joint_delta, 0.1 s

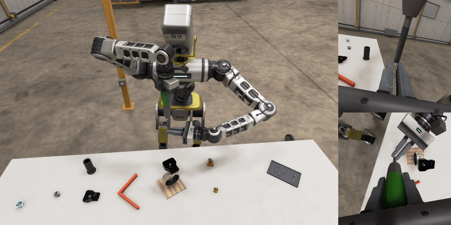R joints 137 22 -102 98 -47 92 -60, 349 -49 422, 1 0 -100, 74 67 1, 30. L joints 63 44 -84 110 -23 34 -94, 352 -40 243, -17 -98 -9, -99 17 0, 8. Torso joints 411. Base. Camera 1024 25 944, -75 -7 -65, -7 100 -3

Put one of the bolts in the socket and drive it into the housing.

R500497500495502505498471 L502500500501500499502508
